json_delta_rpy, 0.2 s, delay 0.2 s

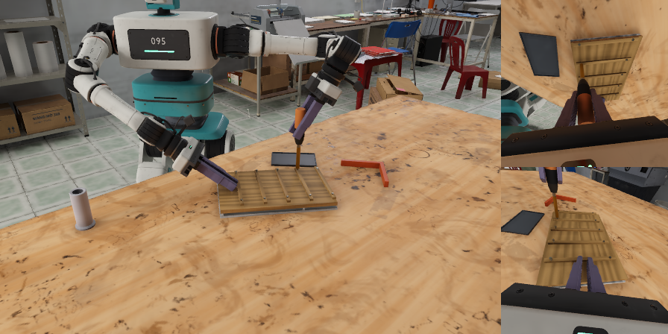R 466 290 40, -4 82 -58, 100 5 0, 12. L 341 457 154, 16 -47 -87, 95 32 0, 30. Base. Camera 1405 475 580, -88 -12 -45, -14 99 0

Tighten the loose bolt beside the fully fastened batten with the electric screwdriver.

{"left": {"position": {"x": -0.1, "y": 0.6, "z": -1.8}, "grip": 0.00}}
